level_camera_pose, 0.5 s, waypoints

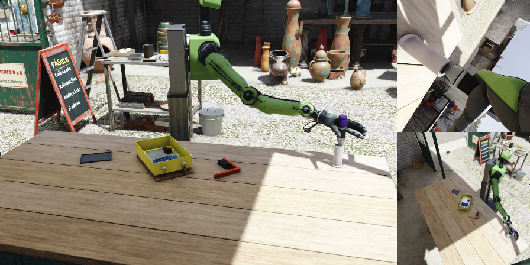R 622 661 1598, 25 15 -96, 95 16 27, 96, tips 15 -13 123, 21 103 125, 4 106 125, -13 107 121. Base. Camera 1590, -1 37 93, 100 3 0
R656665650525515404595516527096t500500500i500500500m500500500r500500500 B500500500

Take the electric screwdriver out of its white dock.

R649656675534516407592517536096i500503499
